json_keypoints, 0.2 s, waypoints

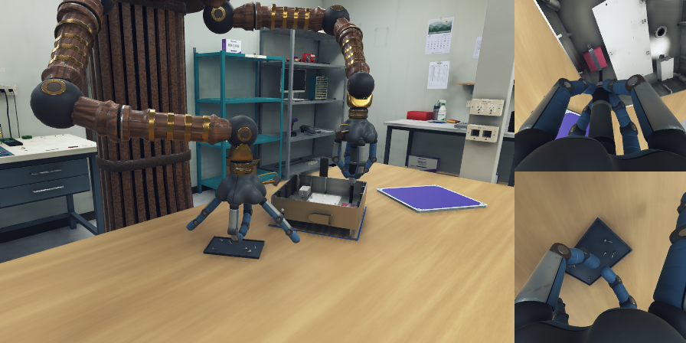R 594 -119 796, 0 -1 -100, 50 -87 1, 10, tips 0 -15 163, 146 0 157, 0 15 163, -144 0 160. L 671 315 911, 0 0 -100, -70 -71 0, 20, tips 0 19 178, 17 -8 175, -12 -21 176, -22 9 177. Base. Camera 1220 -706 1198, -67 70 -25, 72 70 1
{"right": {"points": [593.8, -118.0, 915.5, 586.4, -105.5, 795.4, 601.5, -131.7, 795.6], "thumb": [0.0, -15.1, 162.7], "index": [146.0, 0.1, 157.3], "middle": [-0.4, 14.8, 162.9], "ring": [-143.9, -0.2, 159.5]}, "left": {"points": [670.8, 314.8, 1030.9, 656.8, 300.7, 910.8, 685.1, 329.3, 910.9], "thumb": [0.0, 19.3, 177.6], "index": [16.9, -7.9, 175.5], "middle": [-12.0, -20.5, 175.8], "ring": [-21.7, 8.9, 176.8]}, "base": [0.0, 0.0, 0.000]}

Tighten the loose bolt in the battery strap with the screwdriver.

{"right": {"points": [594.1, -118.1, 915.8, 586.9, -104.3, 795.8, 602.1, -130.8, 795.8], "thumb": [0.0, -14.8, 163.0], "index": [145.5, 0.1, 157.7], "middle": [0.0, 14.2, 162.9], "ring": [-145.8, -0.2, 157.8]}, "left": {"points": [671.2, 316.8, 1020.9, 661.2, 308.0, 901.0, 678.9, 325.8, 900.9], "thumb": [0.0, -4.1, 162.9], "index": [-12.3, -0.3, 154.7], "middle": [-0.1, 11.4, 154.8], "ring": [12.1, -0.1, 154.3]}, "base": [0.0, 0.2, 0.000]}
